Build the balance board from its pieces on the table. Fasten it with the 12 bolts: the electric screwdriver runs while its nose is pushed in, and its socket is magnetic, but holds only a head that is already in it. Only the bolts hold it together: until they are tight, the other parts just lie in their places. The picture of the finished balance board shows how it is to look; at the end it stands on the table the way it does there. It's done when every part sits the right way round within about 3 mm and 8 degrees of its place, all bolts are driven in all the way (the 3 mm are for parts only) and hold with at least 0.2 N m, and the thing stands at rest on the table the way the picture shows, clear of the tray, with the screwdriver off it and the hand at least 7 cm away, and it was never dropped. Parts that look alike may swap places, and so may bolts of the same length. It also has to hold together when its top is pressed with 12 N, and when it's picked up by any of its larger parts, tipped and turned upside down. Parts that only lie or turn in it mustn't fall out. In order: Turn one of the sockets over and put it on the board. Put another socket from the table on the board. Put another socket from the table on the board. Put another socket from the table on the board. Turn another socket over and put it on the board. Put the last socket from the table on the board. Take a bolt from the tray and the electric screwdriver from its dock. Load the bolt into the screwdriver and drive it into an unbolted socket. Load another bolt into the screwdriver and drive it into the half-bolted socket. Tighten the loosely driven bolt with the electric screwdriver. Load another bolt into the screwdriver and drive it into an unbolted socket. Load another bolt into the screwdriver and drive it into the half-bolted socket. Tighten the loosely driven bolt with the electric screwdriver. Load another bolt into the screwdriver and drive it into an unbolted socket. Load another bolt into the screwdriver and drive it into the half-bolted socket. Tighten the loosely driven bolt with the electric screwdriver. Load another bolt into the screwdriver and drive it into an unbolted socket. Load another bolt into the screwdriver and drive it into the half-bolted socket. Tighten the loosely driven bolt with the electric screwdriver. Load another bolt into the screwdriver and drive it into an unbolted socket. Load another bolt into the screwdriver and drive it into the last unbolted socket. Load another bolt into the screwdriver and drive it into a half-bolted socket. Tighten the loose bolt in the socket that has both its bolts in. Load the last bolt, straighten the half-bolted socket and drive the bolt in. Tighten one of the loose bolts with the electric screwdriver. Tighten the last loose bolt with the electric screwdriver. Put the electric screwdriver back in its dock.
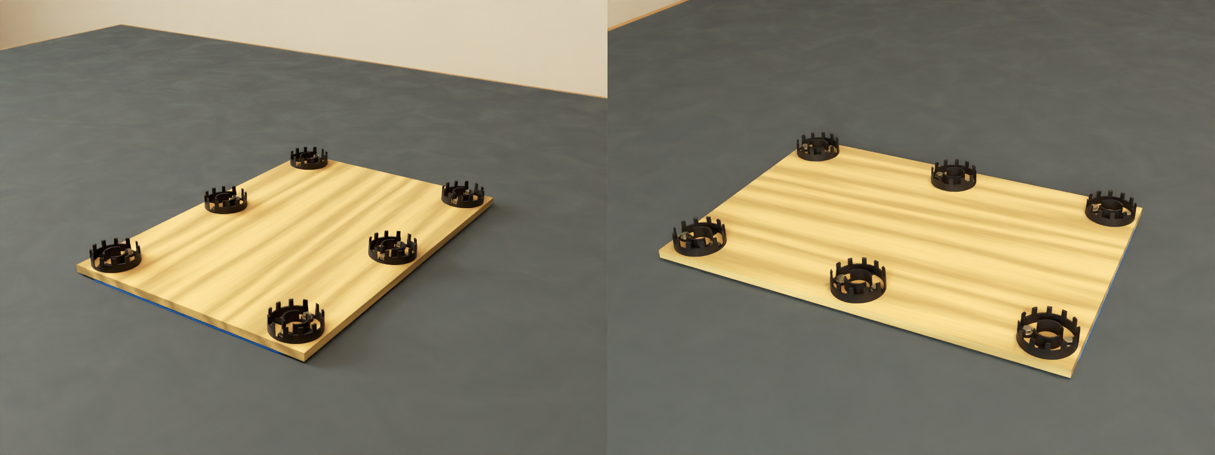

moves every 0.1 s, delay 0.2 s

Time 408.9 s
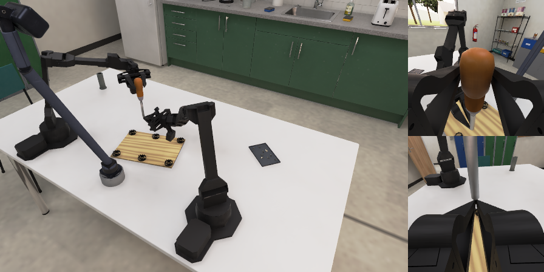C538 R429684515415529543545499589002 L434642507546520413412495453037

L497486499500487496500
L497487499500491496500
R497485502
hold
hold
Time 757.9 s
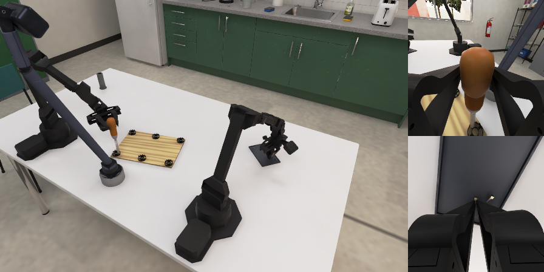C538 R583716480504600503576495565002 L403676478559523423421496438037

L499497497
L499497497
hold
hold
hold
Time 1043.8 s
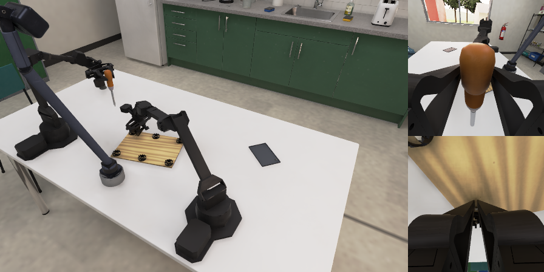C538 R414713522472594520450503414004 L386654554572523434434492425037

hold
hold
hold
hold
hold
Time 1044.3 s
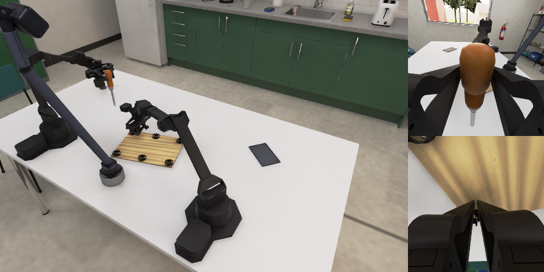C538 R413712523472594521450504414004 L386654554572523434434492425037

hold
hold
hold
hold
hold
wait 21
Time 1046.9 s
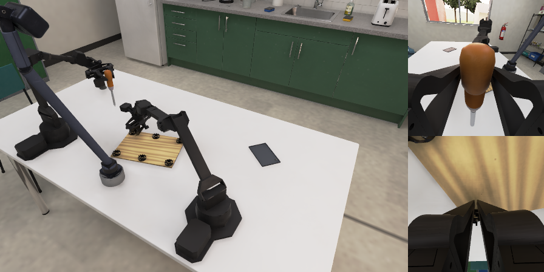C538 R413712523472594521450504414004 L386655554572523434434492425037

hold
hold
hold
hold
hold
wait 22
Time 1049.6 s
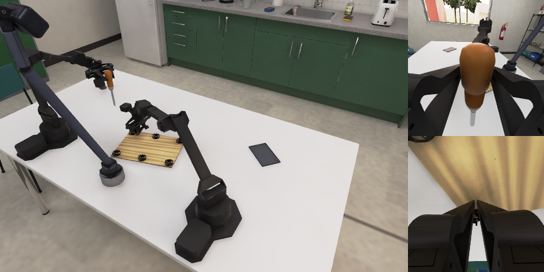C538 R413712523472594521450504414004 L386655554572523434434492425037

R496487504502500502504
R496483504
R496477504503501503503
R495475503
R493474501502502503504
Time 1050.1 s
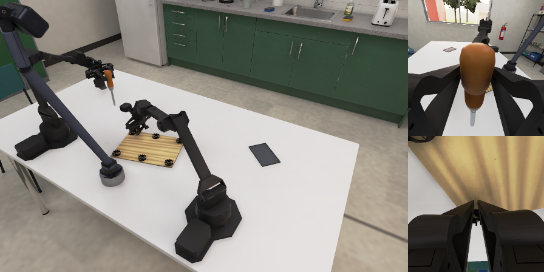C538 R413712523472594520450504413005 L386655554572523434434492425037

R493479499501505502500
R492487497499508501504
R491491497499512500500
R489491497499515500503
R489491498499517500500
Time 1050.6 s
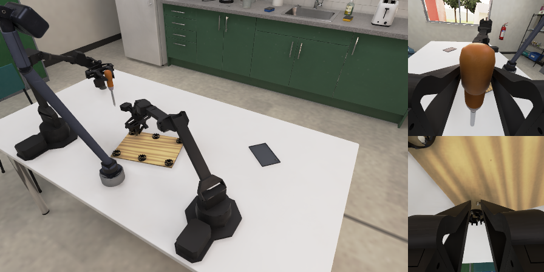C538 R413711523474595520444502417015 L386655554572523434434492425037

R489488500500516501500
R490487501501513501500
R492487501501509501500
hold
R494488501502503502504
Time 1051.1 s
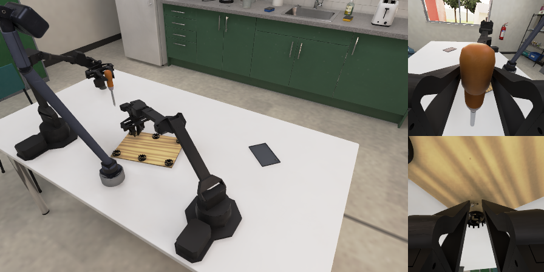C538 R411712521480596521429500430018 L386655554572523434434492425037

hold
hold
R494488501502500502497
hold
hold
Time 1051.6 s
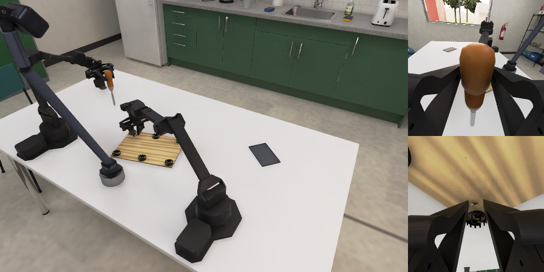C538 R411712521481596521425500434022 L386655554572523434434492425037

hold
hold
hold
hold
hold
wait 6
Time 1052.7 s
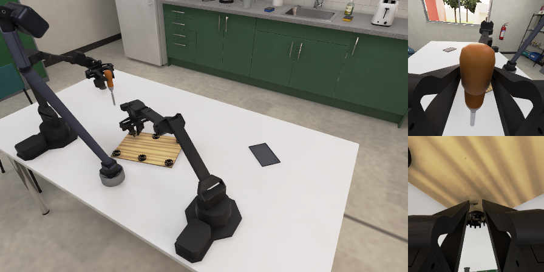C538 R411712521481596521425500434019 L386655554572523434434492425037

hold
hold
hold
hold
hold
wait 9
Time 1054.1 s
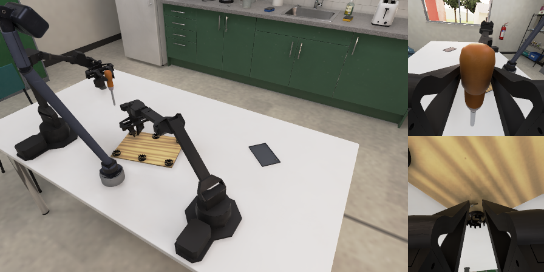C538 R411712521481596521425500434019 L386655554572523434434492425037

hold
hold
hold
hold
hold
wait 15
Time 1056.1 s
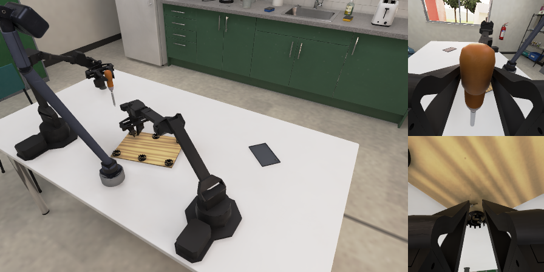C538 R411712521481596521425500434019 L386655554572523434434492425037

hold
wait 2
R495488503
R496489505
R497490507
R497490509
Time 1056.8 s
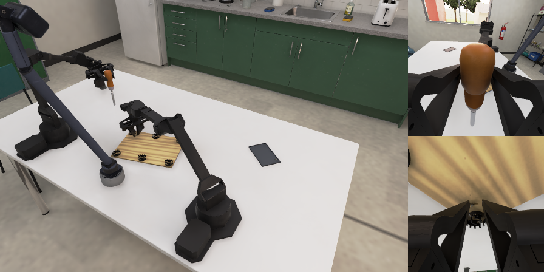C538 R411712521481596521425500434019 L386655554572523434434492425037

R497489509
R498489510
hold
hold
hold
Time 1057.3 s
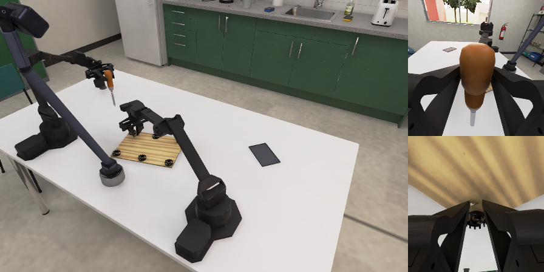C538 R410713522481596521425500433019 L386655554572523434434492425037

hold
hold
hold
hold
hold
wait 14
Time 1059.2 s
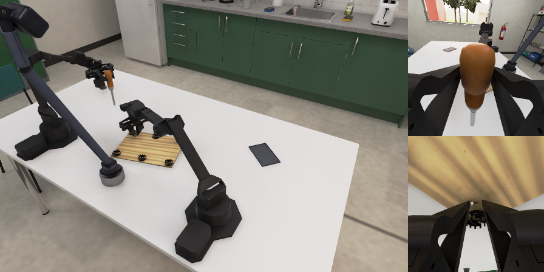C538 R410713522481596521425500434019 L386655554572523434434492425037

hold
hold
hold
hold
hold
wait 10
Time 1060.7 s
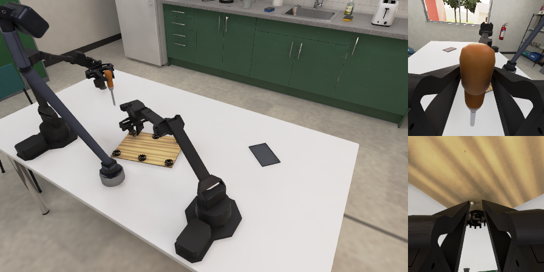C538 R410713522481596521425500434019 L386655554572523434434492425037

R499489507
R499489508
R499490508
R499491507
R499492506
hold
R500492506
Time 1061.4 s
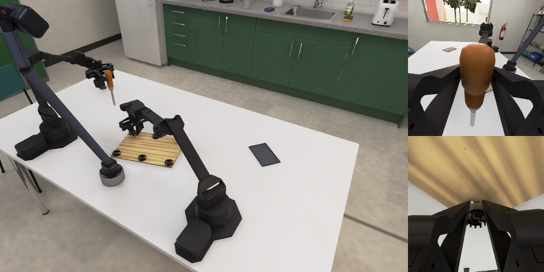C538 R410713523481596521425500434019 L386655554572523434434492425037

hold
hold
hold
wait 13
R500493505502500501490
hold
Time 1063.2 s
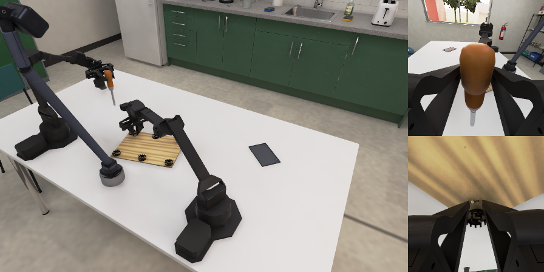C538 R410713523481596521425500434019 L386655554572523434434492425037

hold
R498493503501500501495
hold
hold
R498493503502500502504
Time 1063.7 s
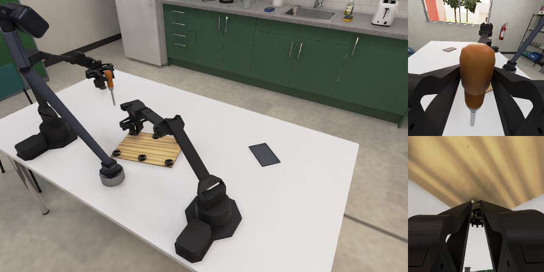C538 R411713524481596522425500434011 L386655554572523434434492425037

hold
hold
hold
hold
hold
hold
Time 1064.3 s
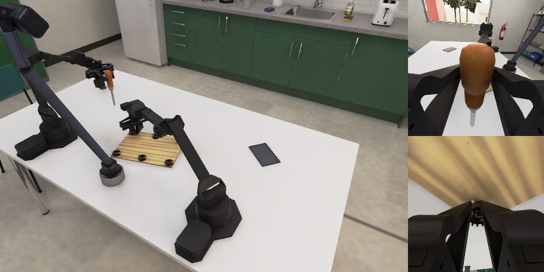C538 R410713524480595522425500434011 L386655554572523434434492425037

hold
hold
hold
hold
hold
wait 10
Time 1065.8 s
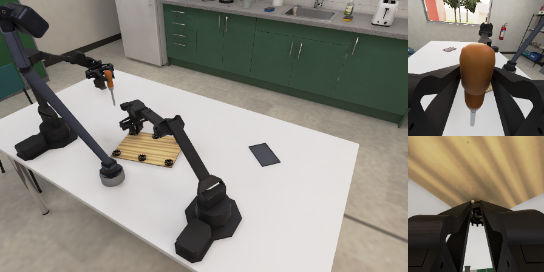C538 R410713524480595522425500434011 L386655554572523434434492425037

hold
hold
hold
hold
hold
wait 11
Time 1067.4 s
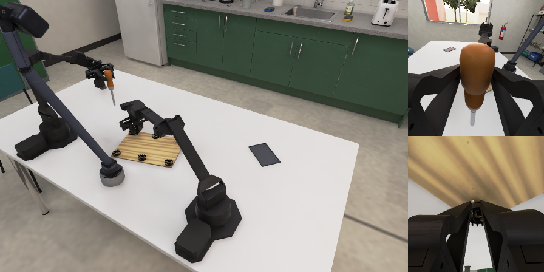C538 R410713524480595522425500434011 L386655554572523434434492425037

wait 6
R500487502
R499477503503499502500
R501470502503499503500
R503467501
R506466499504500504500
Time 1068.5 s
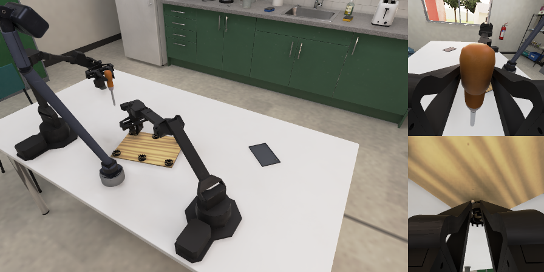C538 R410713524481596522425500434011 L386655554572523434434492425037

R511467497
R516470494
R520473490
R522475487504500503500
R523476486
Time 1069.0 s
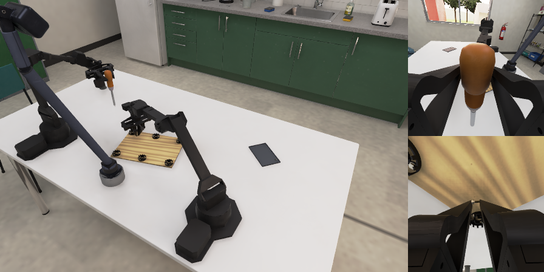C538 R415711520480596522425500433011 L386655554572523434434492425037

R522478486
R520479489
R516481493
R512482496
R508483499
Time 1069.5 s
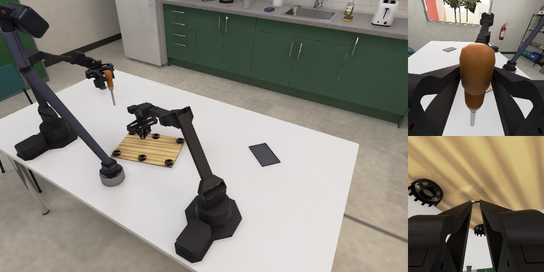C538 R423711513480596522426500433011 L386655554572523434434492425037

hold
R502481503
hold
hold
hold
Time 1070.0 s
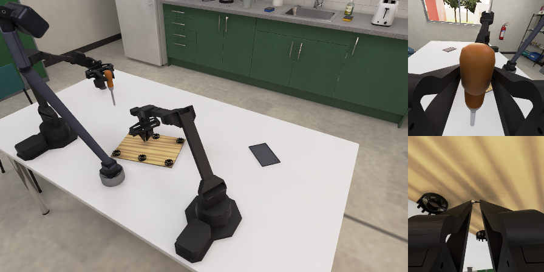C538 R425712511480596522426500433011 L386655554572523434434492425037

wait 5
R499481506
R499485505
R499489504
R499489504
R499488504
hold
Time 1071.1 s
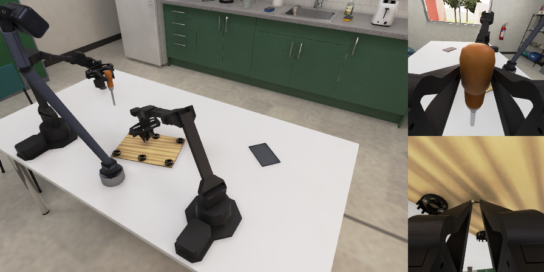C538 R425713511480595522426500433011 L386655554572523434434492425037

R499487503
R499488503
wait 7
R499488503502500501514
R499488503502500501508
hold
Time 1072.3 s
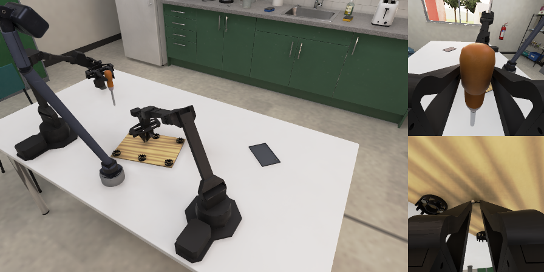C538 R425713511479595523426500433011 L386655554572523434434492425037

hold
hold
hold
hold
hold
hold
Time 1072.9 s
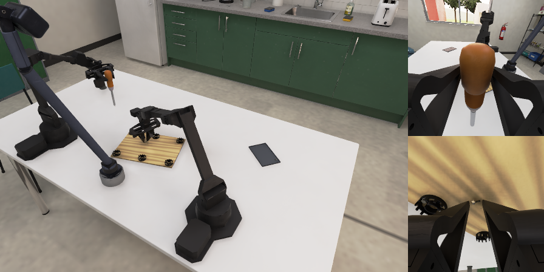C538 R425713511479595523426500433019 L386655554572523434434492425037

hold
hold
hold
hold
hold
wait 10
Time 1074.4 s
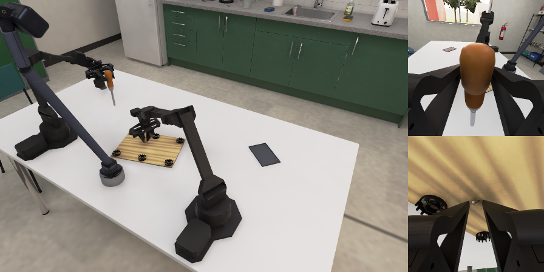C538 R425713511479595523426500433019 L386655554572523434434492425037

hold
hold
hold
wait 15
R499487504
R497479506503500503500
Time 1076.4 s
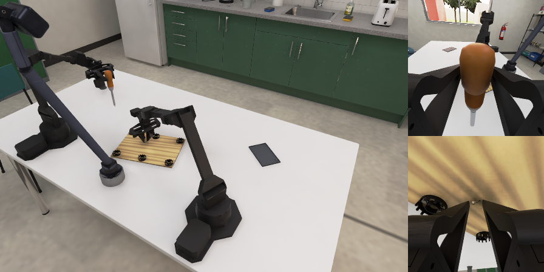C538 R425713511480595523426500433019 L386655554572523434434492425037

R495471508504500503500
R495466508505499503500
R495464509506496502503
R494471506505491500500
R494479504504487498495
R493483502504482496500
R492486502504479495500
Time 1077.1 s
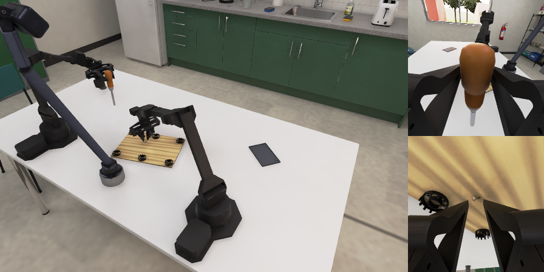C538 R425711511480595522429502429022 L386655554572523434434492425037

R492488501504477494500
R493490501503476494500
R493489501503476494500
R494489501503476494500
R494489501503476494503
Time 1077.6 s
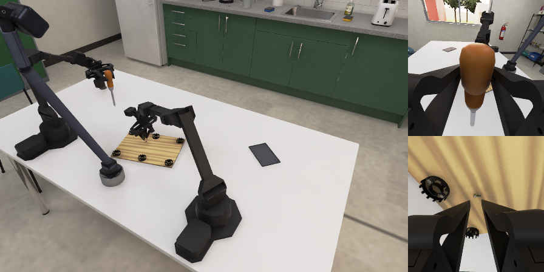C538 R425709511483597519450508414017 L386655554572523434434492425037

R494489501503475494497
R493489501503475495500
R494489502503475495500
R494489502503476496500
R494489501503476495500
